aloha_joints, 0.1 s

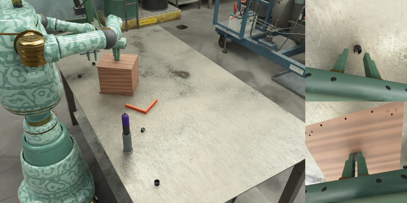R joints 90 -5 -96 63 118 -99 -134, 493 70 959, 0 0 -100, -80 60 0, 7. L joints 37 57 -48 86 91 -92 107, 439 422 809, 0 0 -100, 86 -51 0, 36. Torso joints 363. Base. Camera 11 -1301 1711, 37 71 -59, 89 -46 -1
[0.645, 1.002, -0.832, 1.493, 1.580, -1.612, 1.860, 0.33, 1.569, -0.087, -1.680, 1.107, 2.051, -1.721, -2.336, 0.06, 0.363, 0.000, 0.000, 0.000]

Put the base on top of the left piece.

[0.645, 1.001, -0.832, 1.491, 1.580, -1.612, 1.859, 0.33, 1.561, -0.091, -1.681, 1.099, 2.044, -1.716, -2.341, 0.00, 0.363, 0.000, 0.000, 0.000]
